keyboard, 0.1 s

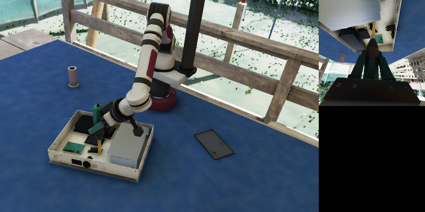R -149 633 731, -56 76 34, -52 0 -85, 34. Camera 768, 6 58 81, 100 -9 0

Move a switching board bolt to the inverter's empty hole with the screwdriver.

> x34
